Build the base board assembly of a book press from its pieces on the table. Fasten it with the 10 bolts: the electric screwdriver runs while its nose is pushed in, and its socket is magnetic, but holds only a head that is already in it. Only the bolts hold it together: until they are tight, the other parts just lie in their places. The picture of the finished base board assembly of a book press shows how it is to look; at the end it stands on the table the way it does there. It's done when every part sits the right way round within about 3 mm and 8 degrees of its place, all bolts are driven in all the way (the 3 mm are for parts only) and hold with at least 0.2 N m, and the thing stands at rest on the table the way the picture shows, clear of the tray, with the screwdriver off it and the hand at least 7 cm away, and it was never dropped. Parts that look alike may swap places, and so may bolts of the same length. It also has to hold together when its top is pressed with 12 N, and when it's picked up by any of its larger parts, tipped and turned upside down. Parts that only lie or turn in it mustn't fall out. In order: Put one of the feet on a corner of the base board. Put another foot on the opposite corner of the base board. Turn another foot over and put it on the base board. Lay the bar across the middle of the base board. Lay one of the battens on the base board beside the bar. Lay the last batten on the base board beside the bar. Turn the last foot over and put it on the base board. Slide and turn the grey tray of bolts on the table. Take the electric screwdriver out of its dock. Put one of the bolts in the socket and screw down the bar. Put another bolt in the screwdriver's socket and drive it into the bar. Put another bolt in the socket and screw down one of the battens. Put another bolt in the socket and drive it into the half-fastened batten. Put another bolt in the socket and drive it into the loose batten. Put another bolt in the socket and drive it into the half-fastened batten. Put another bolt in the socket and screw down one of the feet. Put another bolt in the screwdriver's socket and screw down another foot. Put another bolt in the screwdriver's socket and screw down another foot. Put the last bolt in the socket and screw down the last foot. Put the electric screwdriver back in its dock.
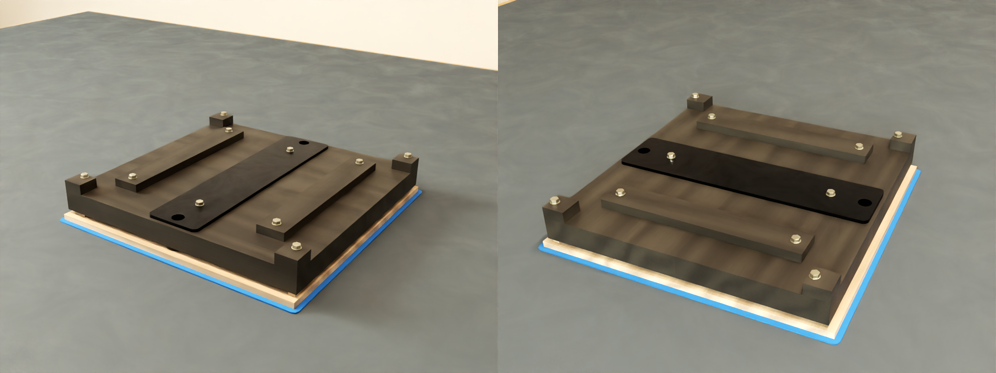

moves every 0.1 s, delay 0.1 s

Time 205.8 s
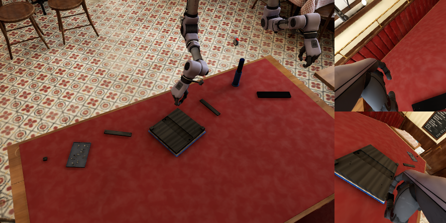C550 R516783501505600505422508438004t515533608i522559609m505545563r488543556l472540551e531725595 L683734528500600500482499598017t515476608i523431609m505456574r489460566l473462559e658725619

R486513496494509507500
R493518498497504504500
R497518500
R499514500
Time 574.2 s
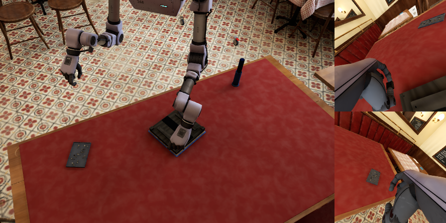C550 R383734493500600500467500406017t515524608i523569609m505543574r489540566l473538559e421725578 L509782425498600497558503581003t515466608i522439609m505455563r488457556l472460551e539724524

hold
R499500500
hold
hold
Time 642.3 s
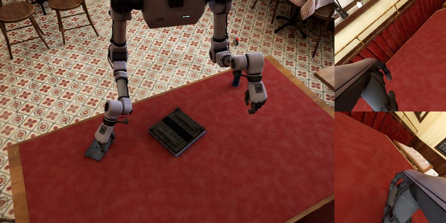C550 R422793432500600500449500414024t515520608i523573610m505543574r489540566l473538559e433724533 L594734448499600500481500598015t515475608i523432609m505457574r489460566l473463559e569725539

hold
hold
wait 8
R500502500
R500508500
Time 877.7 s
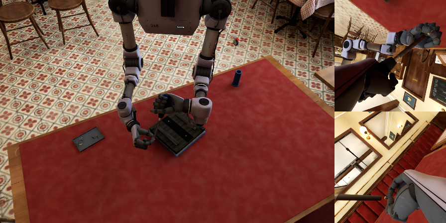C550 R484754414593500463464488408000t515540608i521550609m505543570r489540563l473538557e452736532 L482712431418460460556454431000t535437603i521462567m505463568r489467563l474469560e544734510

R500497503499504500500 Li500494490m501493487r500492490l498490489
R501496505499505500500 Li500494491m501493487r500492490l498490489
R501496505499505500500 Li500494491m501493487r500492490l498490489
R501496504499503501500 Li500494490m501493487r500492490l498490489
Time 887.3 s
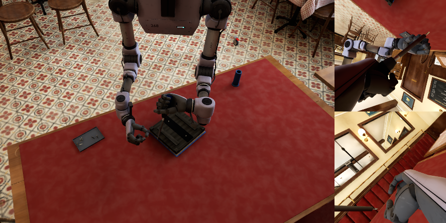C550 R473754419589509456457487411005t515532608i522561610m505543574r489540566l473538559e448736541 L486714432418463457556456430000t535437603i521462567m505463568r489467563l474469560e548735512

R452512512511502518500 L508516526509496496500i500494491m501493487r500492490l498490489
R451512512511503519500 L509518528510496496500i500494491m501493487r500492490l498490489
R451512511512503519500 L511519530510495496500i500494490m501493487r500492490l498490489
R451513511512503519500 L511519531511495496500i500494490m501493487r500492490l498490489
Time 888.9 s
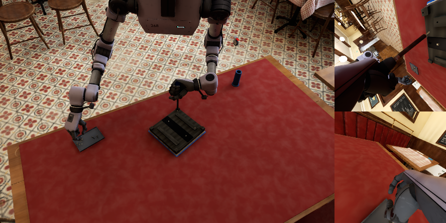C550 R387780439516598490453499412005t515532608i522561610m505543574r489540566l473538559e408728545 L502746475429512430567481429000t535437603i521462567m505463568r489467563l474470560e564726567

R476525504506501510500 L500514501501500499500i500494491m501493487r500492490l498490489
R489524502504501505500 L501512500i500494491m501493487r500492490l498490489
R497518501 L501508500i500494490m501493487r500492490l498490489
R500509500500500501500 L500504500i500494490m501493487r500492490l498490489
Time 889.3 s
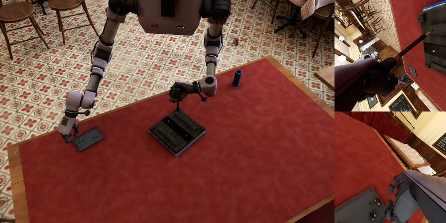C550 R375789442501600500451500413005t515532608i522561610m505543574r489540566l473538559e410729540 L502752476430513430568482428000t535437603i521462567m505463568r489467563l474470560e563726568

R500503500 L500501500i500494490m501493487r500492490l498490490
Li500494491m501493487r500492490l498490490
Li500494491m501493487r500492490l498490489
Li500494490m501493487r500492490l498490489
Li500494490m501493487r500492490l498490489
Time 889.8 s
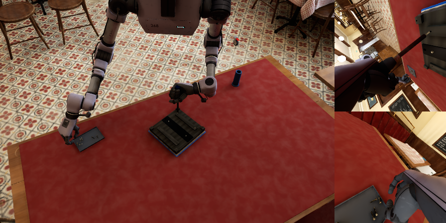C550 R375792442501600500451500413005t515532608i522561610m505543574r489540566l473538559e411729540 L502753476430513430567482428000t535437603i521462567m505463568r489467563l474469560e563726567

Li500494491m501493487r500492490l498490489
Li500494491m501493487r500492490l498490489
Li500494490m501493487r500492490l498490489
Li500494490m501493487r500492490l498490489
Li500494491m501493487r500492490l498490489
Li500494491m501493487r500492490l498490490
Li500494490m501493487r500492490l498490490
Li500494490m501493487r500492490l498490489
Li500494490m501493487r500492490l498490489
Li500494491m501493487r500492490l498490489
Li500494491m501493487r500492490l498490489
Li500494491m501493487r500492490l498490489
Li500494490m501493487r500492490l498490489
Li500494490m501493487r500492490l498490489
Li500494491m501493487r500492490l498490489
Li500494491m501493487r500492490l498490489
Li500494490m501493487r500492490l498490490
Li500494490m501493487r500492490l498490490
Li500494491m501493487r500492490l498490489
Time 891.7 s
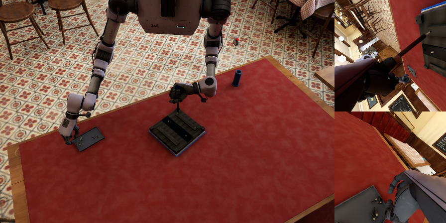C550 R375792442501600500451500413005t515532608i522561610m505543574r489540566l473538559e411729540 L502753476430513430567482428000t535437603i521462567m505463568r489467563l474469560e563726567

Li500494491m501493487r500492490l499490489
Li500494490m501493487r500492490l499490489
Li500494490m501493487r500492490l498490489
Li500494491m501493487r500492491l498490489
Li500494491m501493487r500492491l498490489
Li500494491m501493487r500492490l498490489
Li500494490m501493486r500492490l498490489
Li500494490m501493486r500492490l498490489
Li500494491m501493487r500492490l498490489
Li500494491m501493487r500492490l498490490
Li500494491m501493487r500492490l498490490
Li500494490m501493487r500492490l498490489
Li500494490m501493487r500492490l499490489
Li500494491m501493487r500492490l499490489
Li500494491m501493487r500492490l498490489
Li500494491m501493487r500492491l498490489
Li500494491m501493487r500492491l498490489
Li500494491m501493487r500492490l498490490
Li500494491m501493487r500492490l498490490
L500500499i500494491m501493487r500492490l498490489
L499501499i500494490m501493487r500492490l499490489
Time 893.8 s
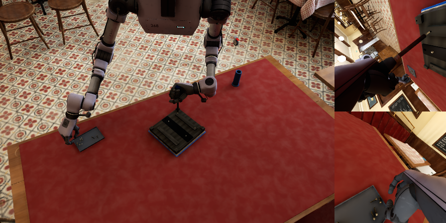C550 R375792442501600500451500413005t515532608i522561610m505543574r489540566l473538559e411729540 L502753476430513430567482428000t535437603i521462567m505463568r489467563l474469560e563726567

L499502499i500494490m501493487r500492490l499490489
L500502500i500494491m501493487r500492490l498490489
L501502500i500494491m501493487r500492490l498490489
L500502500i500494491m501493487r500492490l498490489
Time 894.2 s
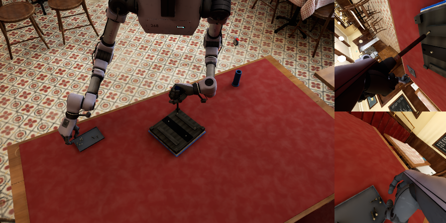C550 R375792442501600500451500413005t515532608i522561610m505543574r489540566l473538559e411729540 L502754476429513430567482428000t535437603i521462567m505463568r489467563l474469560e563726567

L500501500i500494491m501493487r500492491l498490490
L500501500i500494491m501493487r500492491l498490490
L500502500i500494491m501493487r500492490l498490489
L500502500i500494491m501493487r500492490l499490489
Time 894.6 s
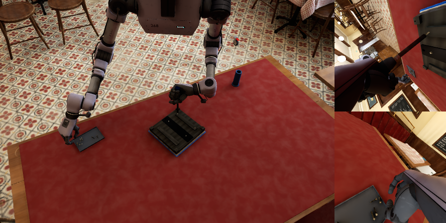C550 R375792442501600500451500413005t515532608i522561610m505543574r489540566l473538559e411729540 L502755476430513430567482428000t535437603i521462567m505463568r489467563l474469560e563726567

L500503500i500494491m501493487r500492490l499490489
L500503500i500494491m501493487r500492490l499490489
L500502500i500494491m501493487r500492490l499490489
Li500494491m501493487r500492490l499490489
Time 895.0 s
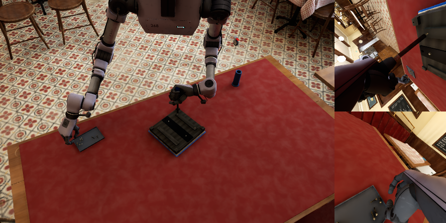C550 R375792442501600500451500413005t515532608i522561610m505543574r489540566l473538559e411729540 L502756476430513430567482428000t535437603i521462567m505463568r489467563l474469560e563726567

Li500494491m501493487r500492490l498490490
Li500494491m501493487r500492491l498490490
Li500494491m501493487r500492491l499490489
Li500494491m501493487r500492490l499490489
Li500494490m501493487r500492490l499490489
Li500494491m501493488r500492490l499490489
L500502500i500494491m501493488r500492490l499490489
L500504500i500494491m501493488r500492490l499490489
L500504500i500494491m501493488r500492490l499490490
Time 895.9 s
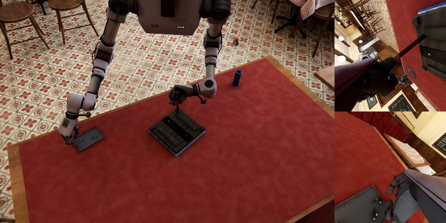C550 R375792442501600500451500413005t515532608i522561610m505543574r489540566l473538559e411729540 L502757476430513430567482428000t535437603i521462567m505463568r489467563l474469560e562726567

L500504500i500494491m501493488r500492491l499490490
Li500494491m501493488r500492491l499490489
Li500494490m501493487r500492490l499490489
Li500494490m501493487r500492490l499490489
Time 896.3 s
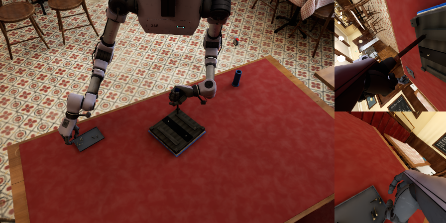C550 R375792442501600500451500413005t515532608i522561610m505543574r489540566l473538559e411729540 L502758476430514430567482428000t535437603i521462567m505463568r489467563l474469560e562727566

Li500494491m501493487r500492490l499490489
L500503501i500494491m501493488r500492490l499490490
L501504501i500494491m501493488r500492491l499490490
Li500494491m501493487r500492491l499490490
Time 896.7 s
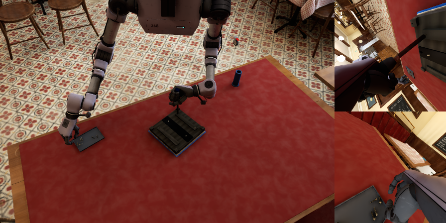C550 R375792442501600500451500413005t515532608i522561610m505543574r489540566l473538559e411729540 L502758476430514430567482428000t535437603i521462567m505463568r489467563l474469560e562727566

L500503501i500494490m501493487r500492490l499490489
L500503501i500494490m501493487r500492490l499490489
L501504501i500494491m501493487r500492490l499490489
Li500494491m501493488r500492491l499490489
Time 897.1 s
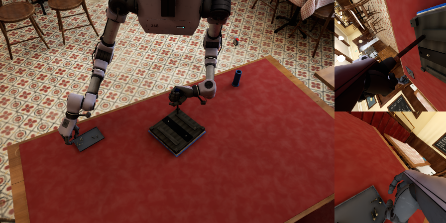C550 R375792442501600500451500413005t515532608i522561610m505543574r489540566l473538559e411729540 L502758475430514430568482428000t535437603i521462567m505463568r489467563l474469560e562727566

Li500494491m501493488r500492491l499490490
Li500494490m501493487r500492491l499490490
L500503501i500494490m501493487r500492490l499490490
L500504501i500494490m501493487r500492490l499490489
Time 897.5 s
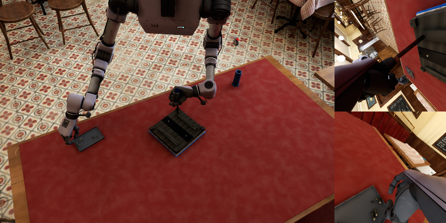C550 R375792442501600500451500413005t515532608i522561610m505543574r489540566l473538559e411729540 L502758475430514430568482428000t535437603i521462567m505463568r489467563l474469560e562727566

Li500494491m501493488r500492490l499490489
Li500494491m501493488r500492490l499490489
Li500494491m501493487r500492491l499490489
Li500494491m501493487r500492491l499490489
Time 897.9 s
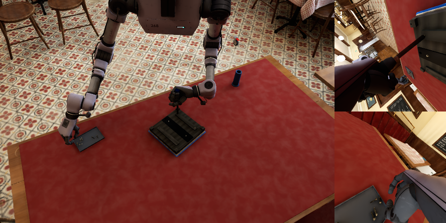C550 R375792442501600500451500413005t515532608i522561610m505543574r489540566l473538559e411729540 L502759475430514430568482428000t535437603i521462567m505463568r489467563l474469560e562727566

L501504502i500494491m501493487r500492491l499490490
Li500494491m501493488r500492490l499490490
Li500494490m501493487r500492490l499490490
Li500494490m501493487r500492490l499490489
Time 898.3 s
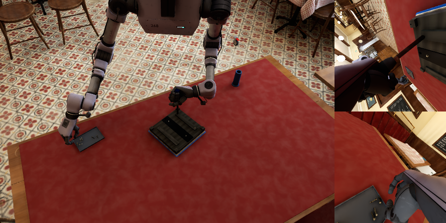C550 R375792442501600500451500413005t515532608i522561610m505543574r489540566l473538559e411729540 L502759475430514430568482428000t535437603i521462567m505463568r489467563l474469560e562727566

Li500494490m501493487r500492491l499490489
Li500494491m501493488r500492491l499490489
L500504501i500494491m501493488r500492491l499490489
Li500494490m501493487r500492490l499490490
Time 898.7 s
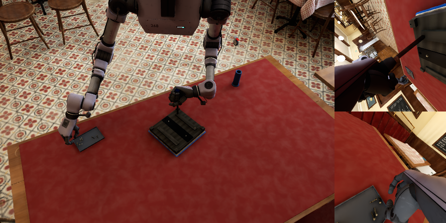C550 R375792442501600500451500413005t515532608i522561610m505543574r489540566l473538559e411729540 L502759475430514430568482428000t535437603i521462567m505463568r489467563l474469560e562727566

Li500494490m501493487r500492490l499490490
Li500494491m501493487r500492490l499490489
Li500494491m501493488r500492491l499490489
Li500494491m501493488r500492491l499490489
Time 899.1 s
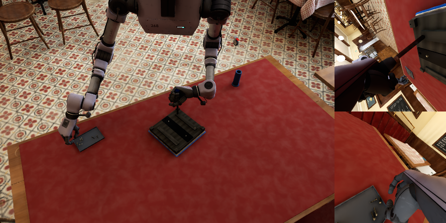C550 R375792442501600500451500413005t515532608i522561610m505543574r489540566l473538559e411729540 L502759475430514430568482428000t535437603i521462567m505463568r489467563l474469560e562727566

L501504502i500494491m501493488r500492491l499490489
Li500494491m501493487r500492490l499490489
Li500494491m501493487r500492490l499490490
Li500494491m501493487r500492491l499490490
